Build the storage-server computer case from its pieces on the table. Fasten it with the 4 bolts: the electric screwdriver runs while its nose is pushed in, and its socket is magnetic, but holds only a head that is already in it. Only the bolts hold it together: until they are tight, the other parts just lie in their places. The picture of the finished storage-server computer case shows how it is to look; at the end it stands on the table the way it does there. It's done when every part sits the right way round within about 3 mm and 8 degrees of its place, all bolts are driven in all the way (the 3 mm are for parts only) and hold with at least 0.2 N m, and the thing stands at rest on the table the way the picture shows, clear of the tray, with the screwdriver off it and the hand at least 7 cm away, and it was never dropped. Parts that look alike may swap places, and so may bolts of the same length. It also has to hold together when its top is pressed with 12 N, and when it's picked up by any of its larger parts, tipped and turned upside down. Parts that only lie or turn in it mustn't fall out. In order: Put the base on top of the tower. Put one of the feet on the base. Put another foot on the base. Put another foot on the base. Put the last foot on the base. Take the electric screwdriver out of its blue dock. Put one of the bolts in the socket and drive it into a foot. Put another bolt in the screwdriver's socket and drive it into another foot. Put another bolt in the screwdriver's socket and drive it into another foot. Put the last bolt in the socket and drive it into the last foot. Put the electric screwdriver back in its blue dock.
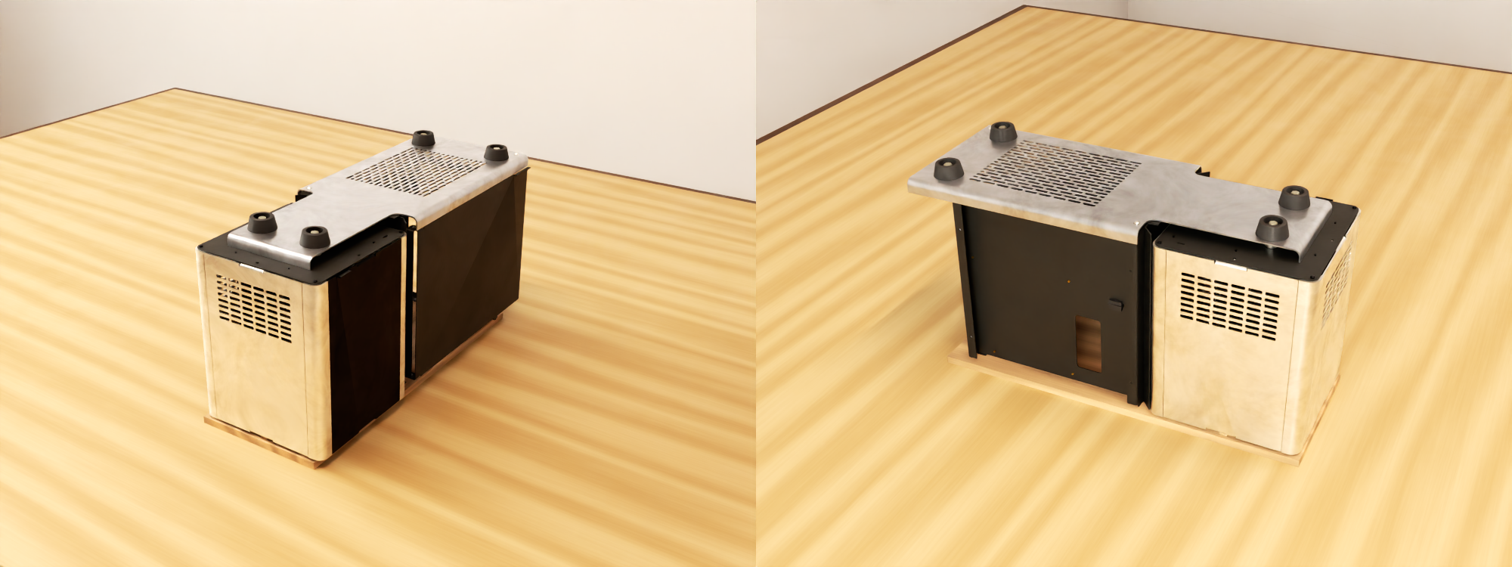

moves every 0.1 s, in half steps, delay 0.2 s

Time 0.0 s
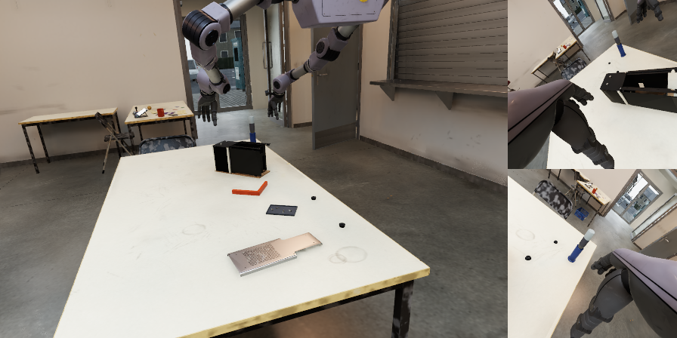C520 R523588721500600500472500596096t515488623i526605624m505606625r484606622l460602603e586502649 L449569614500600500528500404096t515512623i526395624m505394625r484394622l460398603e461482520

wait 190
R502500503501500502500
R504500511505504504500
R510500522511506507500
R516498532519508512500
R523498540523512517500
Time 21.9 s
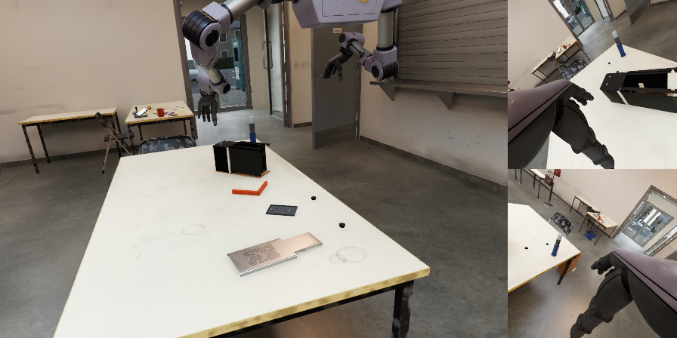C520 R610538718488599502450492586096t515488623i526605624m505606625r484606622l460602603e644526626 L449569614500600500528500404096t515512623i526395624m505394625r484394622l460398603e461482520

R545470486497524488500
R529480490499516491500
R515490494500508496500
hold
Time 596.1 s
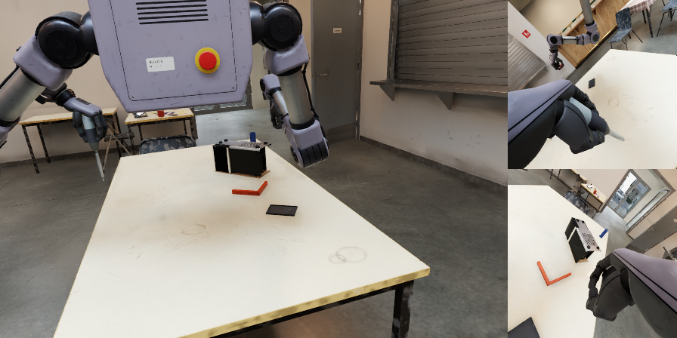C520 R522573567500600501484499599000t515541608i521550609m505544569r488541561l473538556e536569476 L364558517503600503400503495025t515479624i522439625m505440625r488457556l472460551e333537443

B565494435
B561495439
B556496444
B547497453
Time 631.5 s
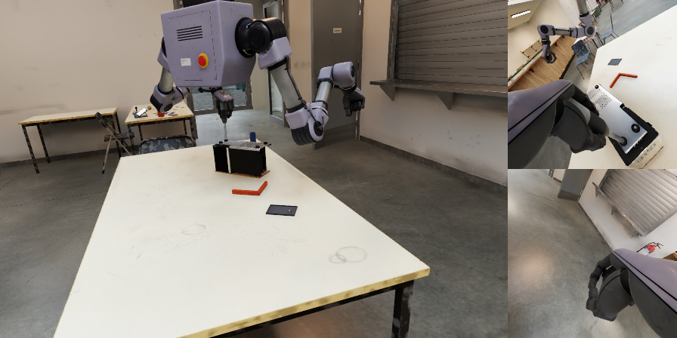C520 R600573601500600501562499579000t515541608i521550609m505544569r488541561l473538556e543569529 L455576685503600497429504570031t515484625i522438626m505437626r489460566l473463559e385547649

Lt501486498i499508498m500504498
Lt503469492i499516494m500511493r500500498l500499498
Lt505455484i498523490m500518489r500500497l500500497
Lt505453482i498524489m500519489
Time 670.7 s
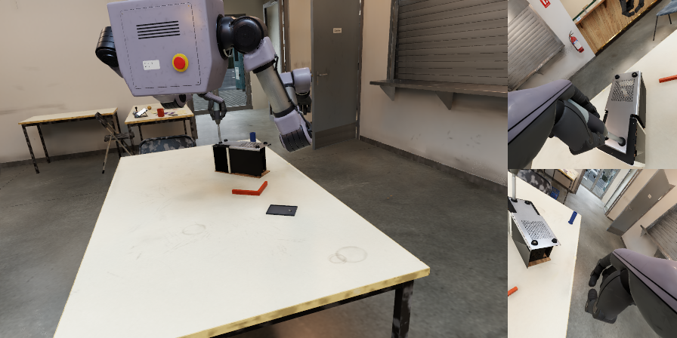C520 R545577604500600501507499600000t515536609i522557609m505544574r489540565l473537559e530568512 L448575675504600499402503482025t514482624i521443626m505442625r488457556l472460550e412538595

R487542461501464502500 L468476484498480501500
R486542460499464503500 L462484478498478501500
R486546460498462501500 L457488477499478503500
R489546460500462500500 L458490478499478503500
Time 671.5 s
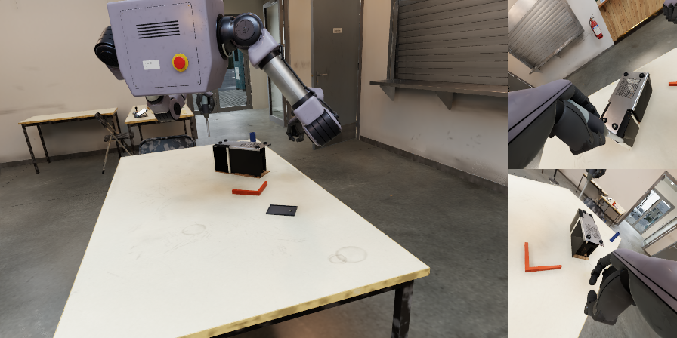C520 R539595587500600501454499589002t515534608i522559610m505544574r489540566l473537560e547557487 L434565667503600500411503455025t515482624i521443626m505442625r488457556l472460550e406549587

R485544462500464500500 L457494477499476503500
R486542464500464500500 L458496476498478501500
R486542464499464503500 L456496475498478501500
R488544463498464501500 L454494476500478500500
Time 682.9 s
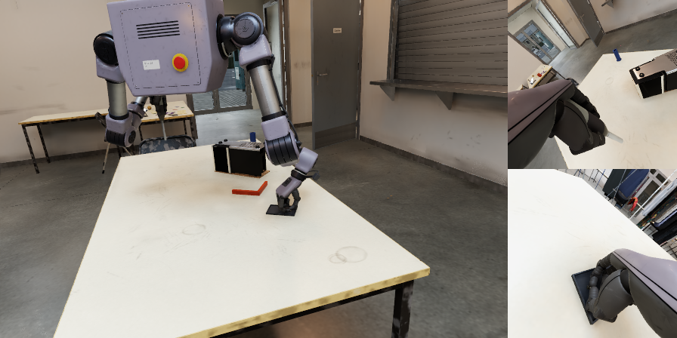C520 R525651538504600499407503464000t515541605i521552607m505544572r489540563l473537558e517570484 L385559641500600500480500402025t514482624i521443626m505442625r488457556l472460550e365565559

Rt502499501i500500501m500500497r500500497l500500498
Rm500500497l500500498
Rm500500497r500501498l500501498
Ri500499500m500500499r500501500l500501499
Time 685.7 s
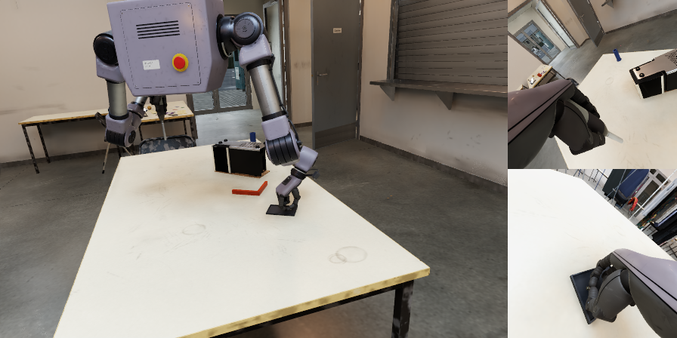C520 R525650538504600499407504464000t516540607i521552608m505544565r488542558l472539553e517570484 L385559641500600500480500402025t514482624i521443626m505442625r488457556l472460550e365565559

hold
hold
Ri500497498
hold
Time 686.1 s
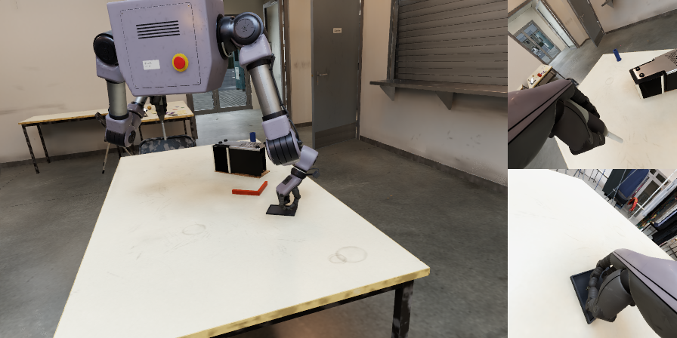C520 R525649538504600499407504464000t516540607i521552609m505544565r488542557l472539553e518569483 L385559641500600500480500402025t514482624i521443626m505442625r488457556l472460550e365565559

hold
hold
hold
Rr500500501
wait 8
R499494503500504500500 L505500497502502499500
R498484508499510498500 L513502490504506500500
R495472519497520495500 L528506481511512498500
R494464534496530493500 L541506474515518498500
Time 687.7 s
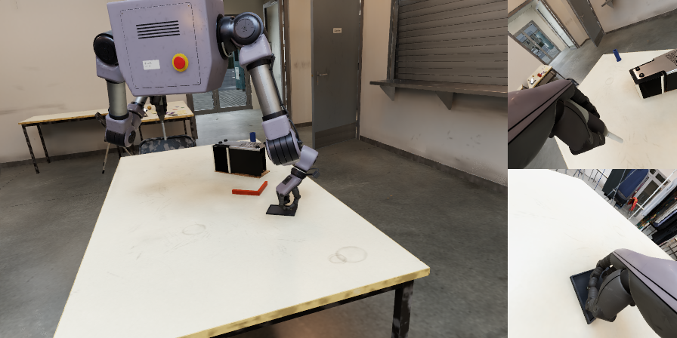C520 R525649539504600499407503465000t516540607i521552609m505544565r488542558l472539553e518569483 L385559641501600500479500402025t514482624i521443626m505442625r488457556l472460550e365566559

R494462545496534493500 L547506473517520497500
R495464551493536492500 L547506478516520495500
R490466554493536492500 L548508479517522493500
R488468555494536494500 L548508479517522493500
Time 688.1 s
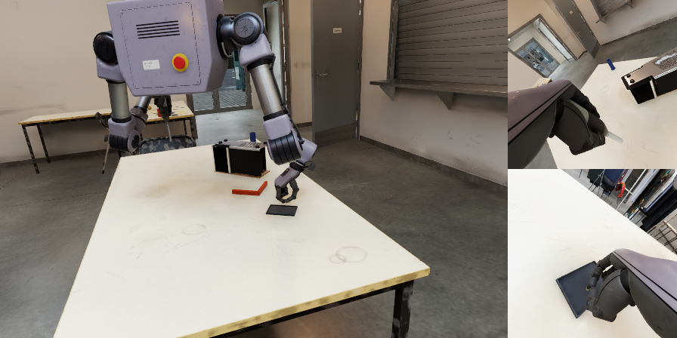C520 R524642545508600495402507483000t516540607i521552609m505544565r488542558l472539553e519569483 L393561636502600510468510406025t514482624i521443626m505442625r488457556l472460550e372570551

R488470555494536494500 L549508477517520493500
R490472559494534494500 L548508475517520493500
R491474561493534495500 L546508476517520493500
R494474561493534495500 L547510478516520491500
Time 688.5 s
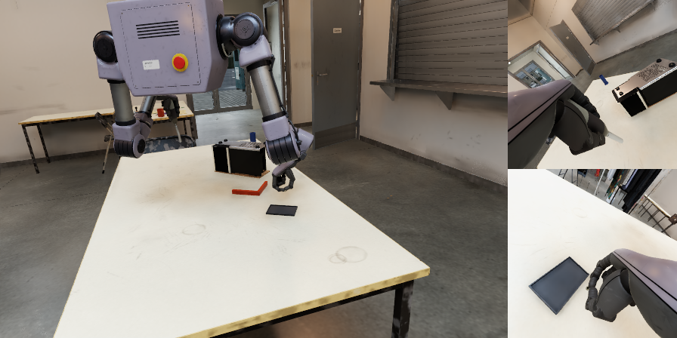C520 R522635556511599487401512509000t516540607i521552609m505544565r488542558l472539553e517571489 L403563632509597521455523414025t514482624i521443626m505442625r488457556l472460550e380573541

R496474558493534495500 L549512481515520489500
R496474558493536495500 L550512483513522490500
R492472555492536498500 L547512482513522490500
R492470558492536498500 L548512484515522489500
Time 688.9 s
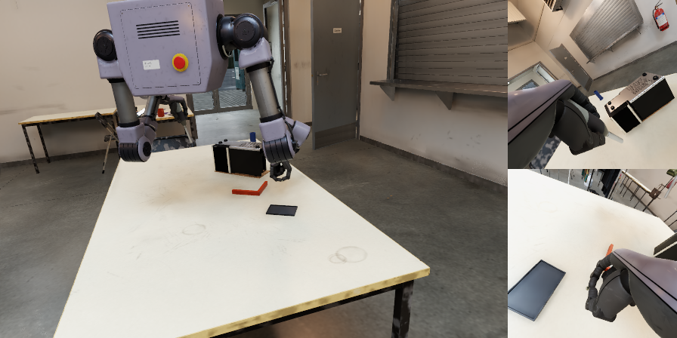C520 R521630567510597480406516530000t516540607i521552609m505544565r488542558l472539553e515573498 L412565628517594529446534423025t514482624i521443626m505442625r488457556l472460550e388575530

R492472558492534498500 L548512484514520488500
R491474556492534498500 L548510486514520488500
R491472556492536498500 L549510488514522488500
R491472556492536498500 L548512491513522486500
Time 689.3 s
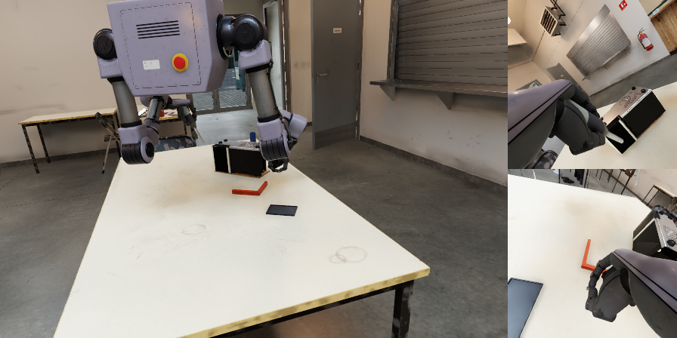C520 R519624580505595471419521555000t516540607i521552609m505544565r488542558l472539553e512574508 L424568624530588536437547438025t514482624i521443626m505442625r488457556l472460550e393574522

R492472558491534501500 L547512494511520487500
R493472560491534501500 L548512495511520487500
R495472556491534501500 L549510497510522485500
R492474555492536502500 L551514496510522485500
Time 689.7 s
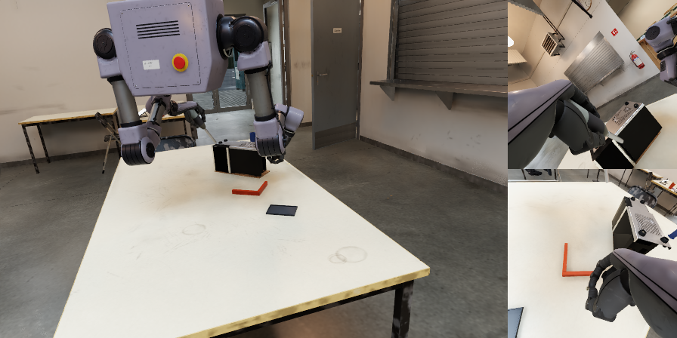C520 R517618592497593464436526572000t516540607i521552609m505544565r488542558l472539553e509573519 L435570622544581538434558453025t514482624i521443626m505442625r488457556l472460550e395574519

R494474554492536502500 L550514499510522485500
R498472552492536502500 L552516502509522483500
R495472551492534502500t500502500 L546516508509520483500
R492472555491534505500 L544518509507522484500
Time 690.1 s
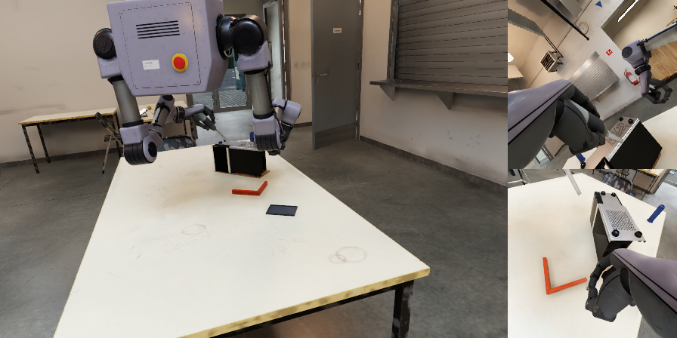C520 R515612604485590460456530585000t516540607i521552609m505544565r488542558l472539553e508571529 L447573621558573536434568468025t514482624i521443626m505442625r488457556l472460550e397574520

R493472557491534505500 L547518510507522484500
R498468557494536506500 L549516513507522484500
R496470553494536506500i500496497 L548514516506522483500
R495476551494536506500 L548514519504522484500
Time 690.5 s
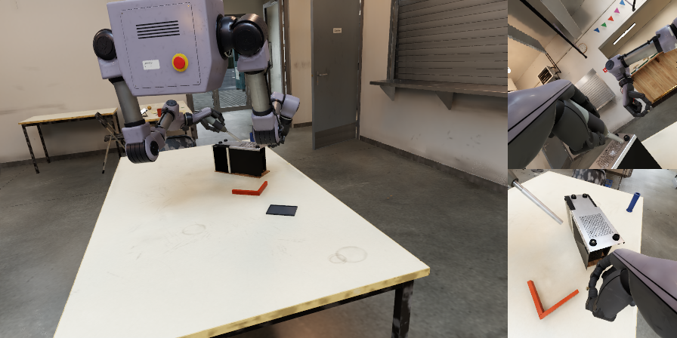C520 R514606615472587459478535591000t516541608i521552609m505544565r488542558l472539553e507568538 L457577622571563530439577482025t514482624i521443626m505442625r488457556l472460550e397574527

R494476554494536506500 L548514523504520484500
R497472550495534507500 L548512523504520484500
R499476542497528506500 L540512521504518486500
R497484532498520504500 L526508517501514490500
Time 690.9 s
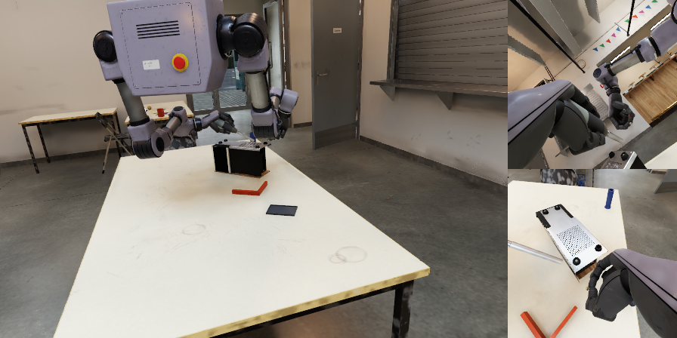C520 R513600627458584465501539592000t516541608i521552609m505544565r488542558l472539553e507564546 L468580625582553521447585494025t514482624i521443626m505442625r488457556l472460550e399574538

R498492517498512501500 L512504509501508495500
hold
R500500500 L500500500
hold
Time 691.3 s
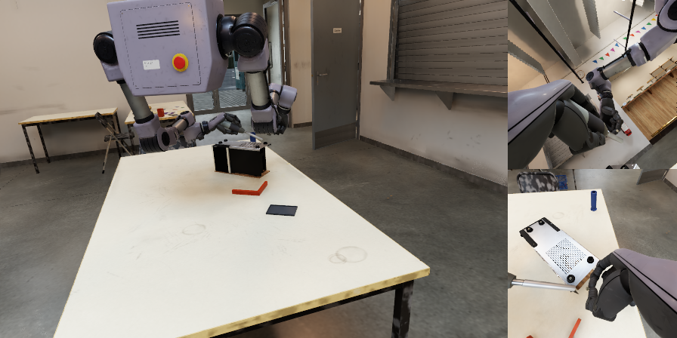C520 R512596634450581470514541590000t516541608i521552609m505544565r488542558l472539553e506562551 L475581629588545514454589500025t514482624i521443626m505442625r488457556l472460550e401572548

hold
hold
hold
hold
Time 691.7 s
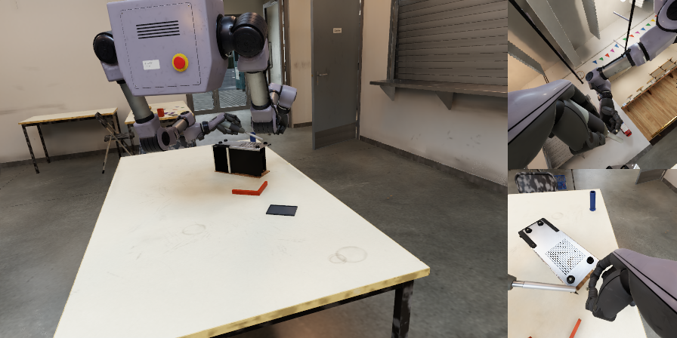C520 R512596634450581470514541590000t516541608i521552609m505544565r488542558l472539553e506562551 L475581629588546513454589500025t514482624i521443626m505442625r488457556l472460550e401571548

B499500501
B493497503
B483494506
B472490509
B463487513
B454484516
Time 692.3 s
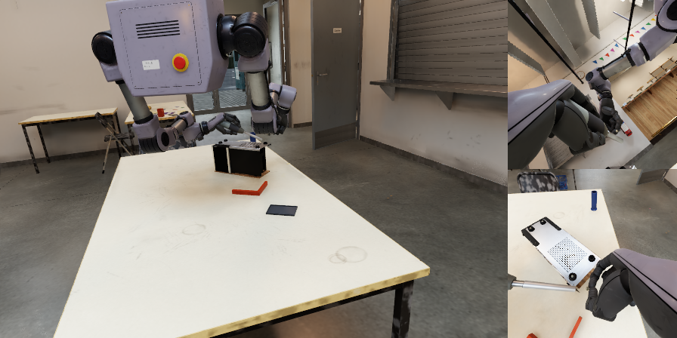C520 R511596632450581470513541590000t516541608i521552609m505544565r488542558l472539553e506562548 L475581626588545514454589500025t514482624i521443626m505442625r488457556l472460550e401571545

B448481519
B443479520
B438478522
B436477523
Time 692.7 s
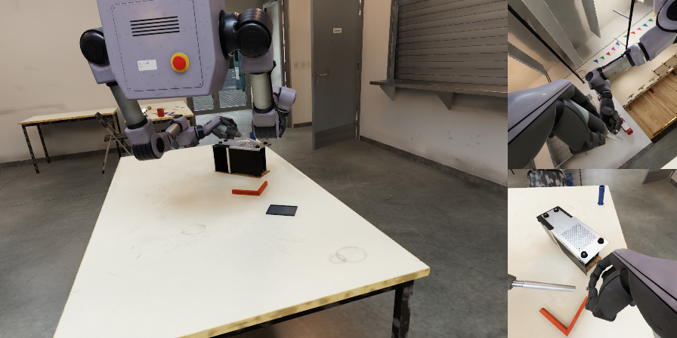C520 R508596612452581467508541591000t516541608i521552609m505544565r488542558l472539553e507562532 L472581605587546519454589498025t514482624i521443626m505442625r488457556l472460550e402571524

B436476523
B436476523
B439478522
B443480521
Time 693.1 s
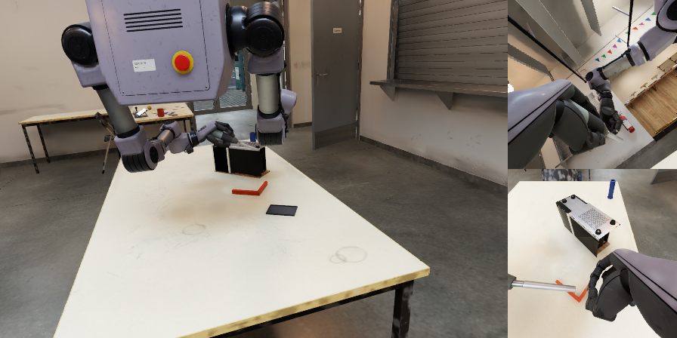C520 R506596588454581464502541591000t516541608i521552609m505544565r488542558l472539553e510562508 L470581578586546525454589494025t514482624i521443626m505442625r488457556l472460550e406572492

B447481519
Lm500518490 B454483516
B464487513
B472490510
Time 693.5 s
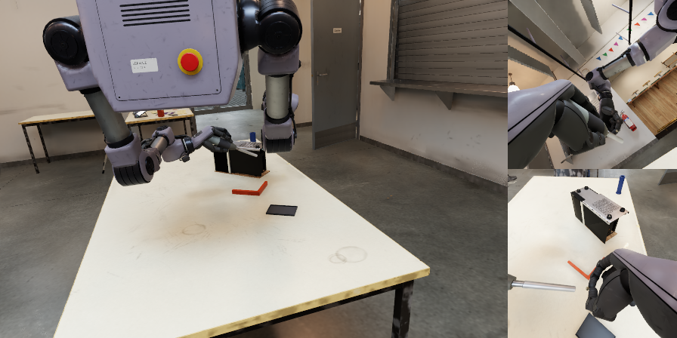C520 R505596566457581461497542591000t516541608i521552609m505544565r488542558l472539553e514562486 L469582554584546530455589492025t515482624i521443626m505442625r488457556l472460550e411571464

B482494507
B492497503
hold
hold
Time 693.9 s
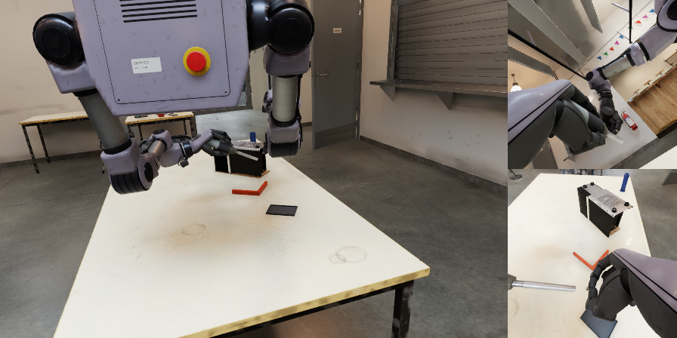C520 R505596556458581460495541591000t516541608i521552609m505544565r488542558l472539553e517562475 L470582543583546532455589490025t515482624i521443626m505442625r488457556l472460550e414572450

hold
hold
hold
hold
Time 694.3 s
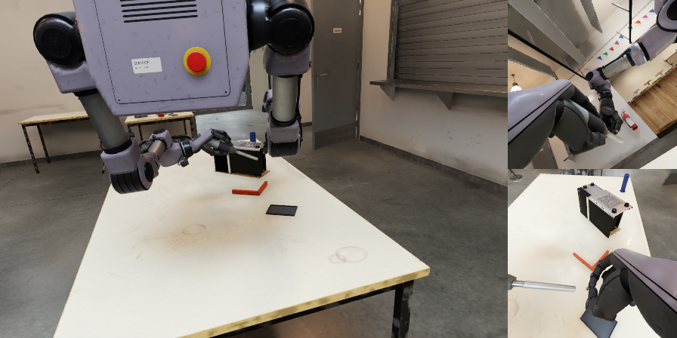C520 R505596557457581460495541591000t516541608i521552609m505544565r488542558l472539553e517562475 L470581544583546532455589491025t514482624i521443626m505442625r488457556l472460550e415571450

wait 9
Lt505455483
hold
R501526502
R500560504
R501580502
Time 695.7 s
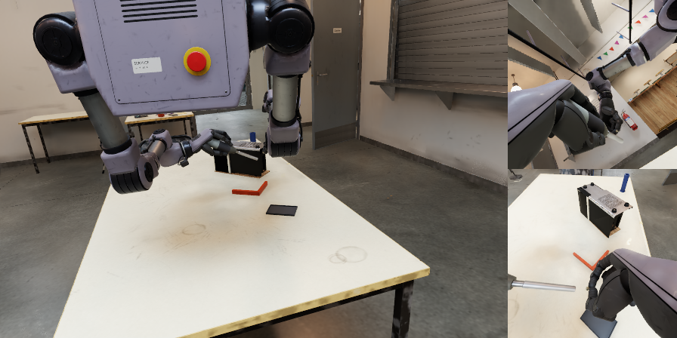C520 R505596557457581461494541591000t516541608i521552609m505544565r488542558l472539553e517562475 L470581544583546532455589491025t514482624i521443626m505442625r488457556l472460550e415572450

R501578502
R500556500500500500500 L500510500
L502526499
L502536499500498500500
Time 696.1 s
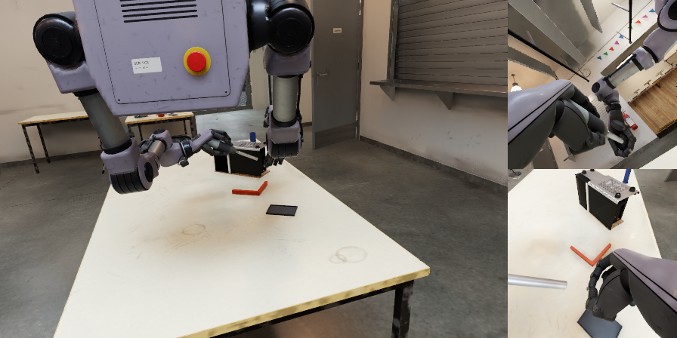C520 R505612557457581460494542591000t516541608i521552609m505544565r488542558l472539553e517562474 L470582544583545532455589491025t514482624i521443626m505442625r488457556l472460550e415572450

R500500500 L502538499
L502526499
hold
hold
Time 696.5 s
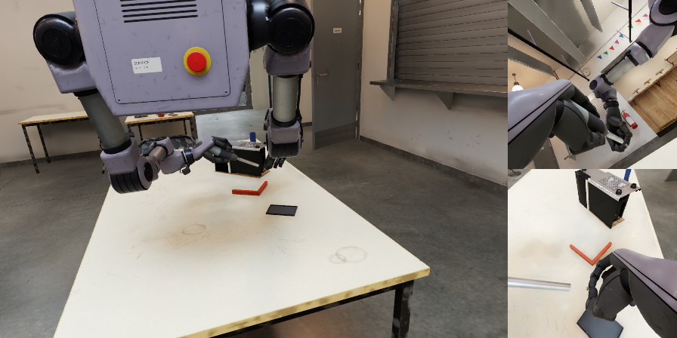C520 R505614557457581460494542591000t516541608i521552609m505544565r488542558l472539553e517562474 L470589544583545533455589490025t514482624i521443626m505442625r488457556l472460550e414571450

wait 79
Lt505455482
hold
hold
hold
hold
hold
hold
hold
hold
hold
hold
hold
hold
hold
hold
hold
hold
hold
hold
hold
hold
hold
hold
hold
hold
hold
hold
hold
hold
hold
hold
hold
hold
hold
hold
hold
hold
Lt506455482
hold
hold
hold
hold
hold
hold
hold
hold
hold
hold
hold
hold
hold
hold
hold
hold
hold
hold
hold
hold
hold
hold
hold
hold
hold
R500500500505502501500
R500500500512506505500
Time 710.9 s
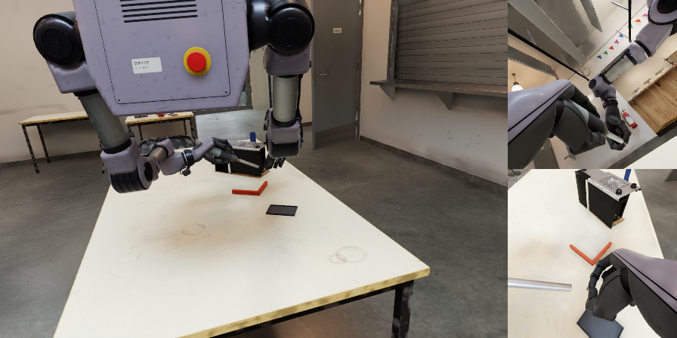C520 R505614557457581460494542591000t516541608i521552609m505544565r488542558l472539553e517562474 L470590544583545533455589490025t514482624i521443626m505442625r488457556l472460550e414571450

R500500496518512508500
R499498494525516511500
R498498492528518512500
R497498495528520512500
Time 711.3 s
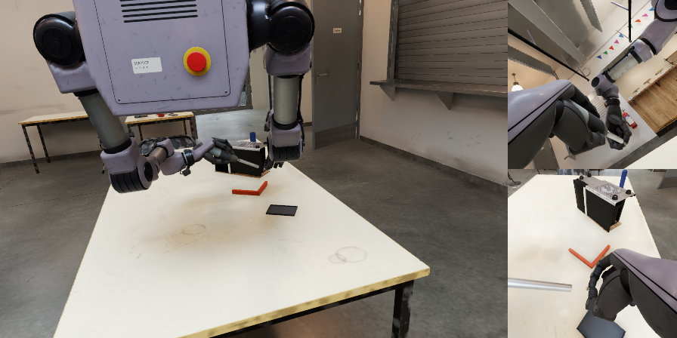C520 R505613558454583468497534594000t516541608i521552609m505544565r488542558l472539553e518565469 L470590544583545533455589490025t514482624i521443626m505442625r488457556l472460550e414571451

R497498495528520512500
R495498496529518514500
R494498494529518514500
R497498495529518511500
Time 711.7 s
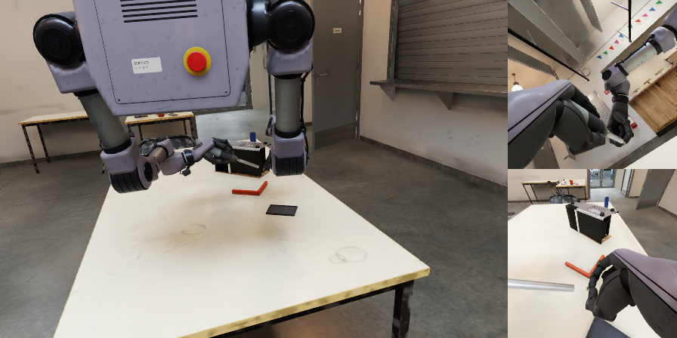C520 R504613557444583492508515599000t516541608i521552609m505544565r488542558l472539553e519570456 L470590544583545533455589490025t515482624i521443626m505442625r488457556l472460550e414571451

R497498495529518511500
R497500495528518512500
R495500496528518512500
R494500494528518512500
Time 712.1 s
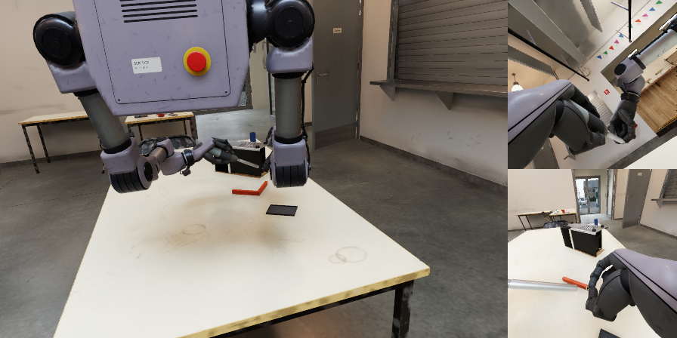C520 R503612557438577517521495598000t516541608i521552609m505544565r488542558l472539553e518573444 L470590544583545533455589490025t515482624i521443626m505442625r488457556l472460550e414571451

R494498494528518512500
R494500494528518512500
R497500495521514509500
R499500498515510505500
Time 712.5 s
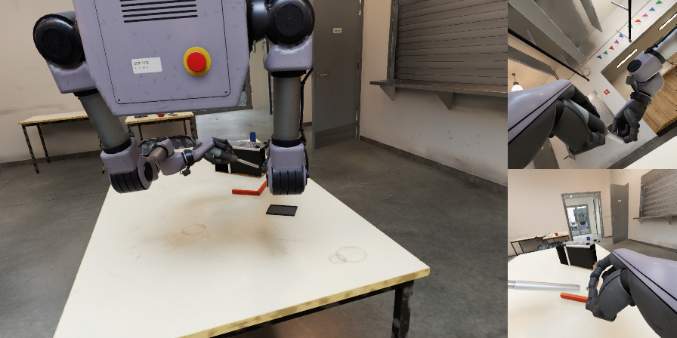C520 R502611557436566540534478591000t516541608i521552609m505544565r488542558l472539553e515574435 L470590544583545533455589490025t515482624i521443626m505442625r488457556l472460550e414571451

hold
R500500500
hold
hold
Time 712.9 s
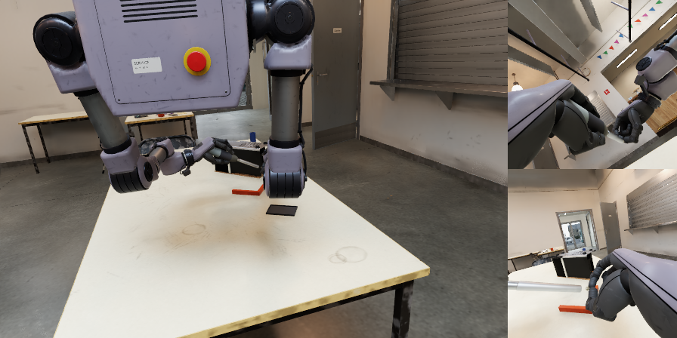C520 R501611557437558552542469585000t516541608i521552609m505544565r488542558l472539553e513575432 L470590544583545533455589490025t515482624i521443626m505442625r488457556l472460550e414571450

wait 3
Rt501502500 Lt505455482
hold
Lm500517491
Rt501502499
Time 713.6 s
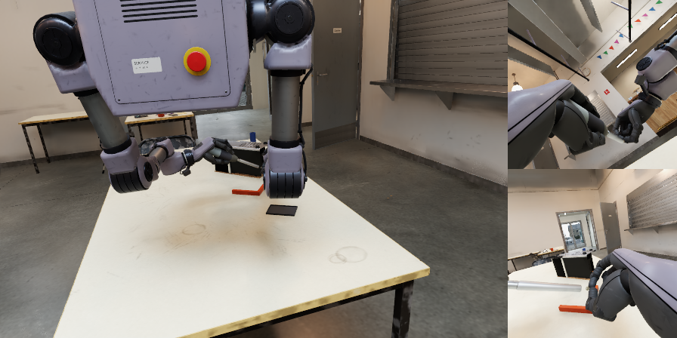C520 R501611556437558552542470586000t516541608i521552609m505544565r488542558l472539553e513575432 L470590544583545533455589490025t514482624i521443626m505442625r488457556l472460550e414571450

hold
hold
hold
hold
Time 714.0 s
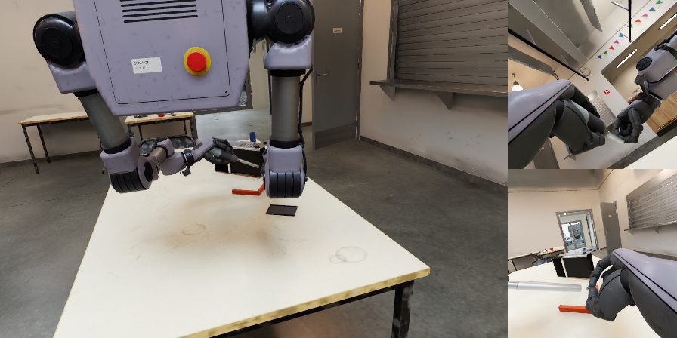C520 R501611556437558552542470586000t516541608i521552609m505544565r488542558l472539553e513575432 L470590544583545533455589490025t514482624i521443626m505442625r488457556l472460550e414571450

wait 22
R497498499
R493496500501500502500
R490496499
R493496500
R493498500498498501500
R495498499
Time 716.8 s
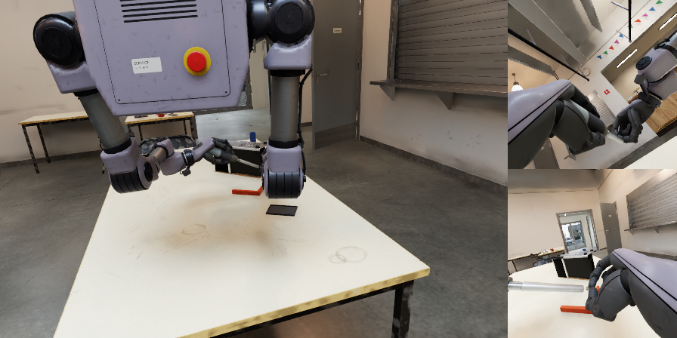C520 R501610556437557552542470585000t516541608i521552609m505544565r488542558l472539553e512575431 L470590544583545533455589490025t514482624i521443626m505442625r488457556l472460550e414571450

hold
R499500498
hold
hold
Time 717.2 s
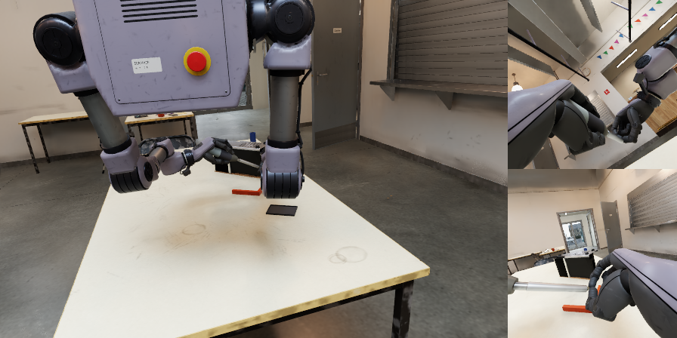C520 R499610556436557551542470586000t516541608i521552609m505544565r488542558l472539553e511574431 L470590544583545533455589490025t514482624i521443626m505442625r488457556l472460550e414571450

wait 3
Lt506455482
R498498501
hold
R498498501
hold
R500498500
hold
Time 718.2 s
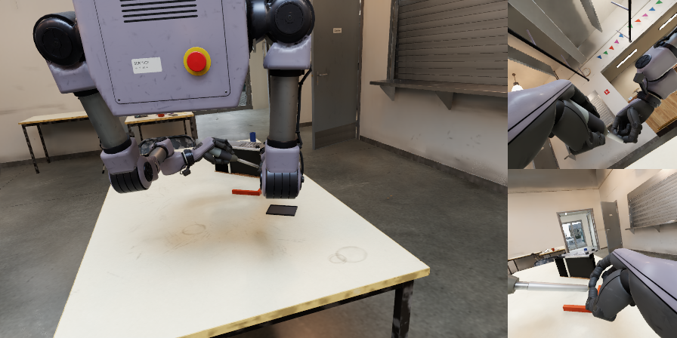C520 R499610556436557551542470586000t516541608i521552609m505544565r488542558l472539553e511574431 L470589544583545533455589490025t514482624i521443626m505442625r488457556l472460550e414571450

hold
hold
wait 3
R499498503494496497500
R499498503484490493500
